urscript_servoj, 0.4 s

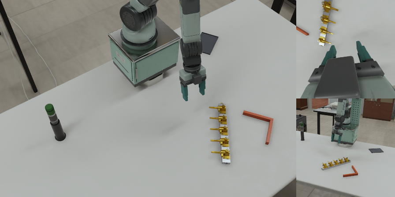R joints -15 24 -7 144 35 -4 -15, 347 4 175, 28 -5 -96, -20 -98 -1, 66. Camera 962 -648 1276, -50 35 -79, 57 82 0
servoj([-0.2630, 0.4250, -0.1197, 2.5080, 0.6171, -0.0727, -0.2594])
rq_move(75)

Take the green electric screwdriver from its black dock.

servoj([0.1602, 0.3081, -0.0476, 2.5405, 0.4449, 0.0674, -0.4022])
